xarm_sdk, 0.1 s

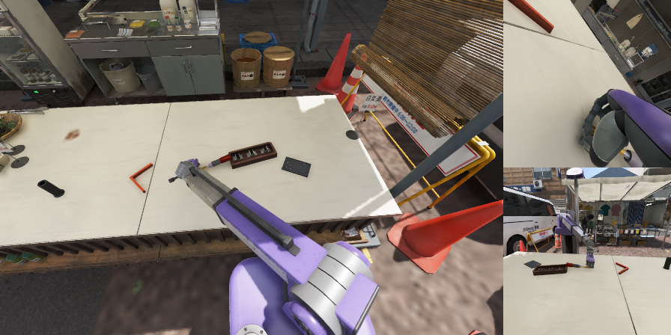R 667 430 757, 9 -14 -99, 96 27 5, 0, tips 18 42 103, 20 52 102, 7 33 74, -8 30 67, -17 31 60. Base. Head -5 54. Camera 29 166 1653, 59 -5 -81, -9 -100 0
arm.set_servo_cartesian([666.6, 429.6, 756.5, 177.3, 9.3, 105.5])
arm.set_gripper_position(0)
arm.move_thumb(18.2, 41.7, 102.9)
arm.move_index(20.4, 52.5, 102.3)
arm.move_middle(6.7, 32.7, 74.3)
arm.move_ring(-7.9, 29.6, 67.3)
arm.move_little(-17.1, 31.0, 60.0)
base.move(0.0, 0.0, 0.0)
head.move(-5.0, 54.0)

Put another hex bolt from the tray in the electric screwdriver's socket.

arm.set_servo_cartesian([666.0, 428.9, 756.2, 185.3, 10.9, 105.2])
arm.set_gripper_position(1)
arm.move_thumb(17.9, 44.5, 101.4)
arm.move_index(20.2, 50.1, 100.6)
arm.move_middle(6.7, 32.7, 74.5)
arm.move_ring(-8.1, 29.7, 66.1)
arm.move_little(-16.2, 31.2, 61.1)
base.move(0.0, -0.1, 0.0)
